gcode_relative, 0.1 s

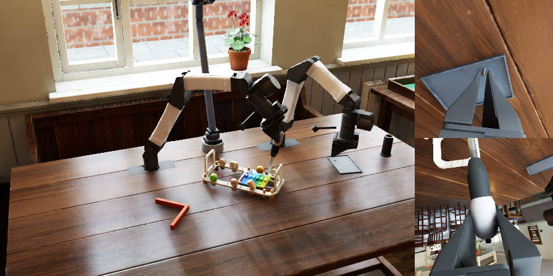R 378 115 210, 42 55 -72, -79 61 0, 34. L 286 441 36, 0 -1 -100, -75 66 0, 10. Camera 1708 -642 952, -84 30 -44, 34 94 -1

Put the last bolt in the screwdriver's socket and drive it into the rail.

T1 G91 G1 X0.1 Y-0.9 Z-3.7 A-0.2 B0.1 C0.1 S24.0
T2 G91 G1 X0.3 Y0.2 Z-0.3 A0.0 B0.0 C0.0 S10.3
